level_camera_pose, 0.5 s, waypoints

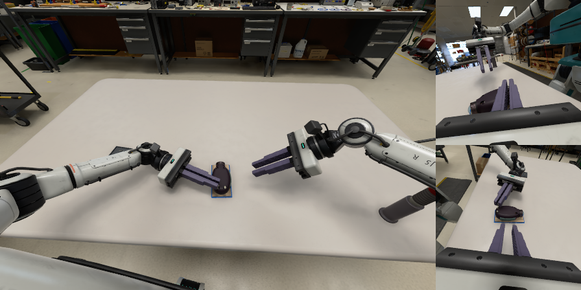R 124 432 298, -74 67 9, 12 0 99, 20. L -8 462 264, 92 10 -38, -38 2 -92, 6. Base. Head 12 47. Camera 529, 0 73 68, 100 0 0
R531608325426567509512500599020 L498615316592510462462502408006 B500500500 E500500

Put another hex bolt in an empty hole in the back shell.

L498618316592510462462502408000
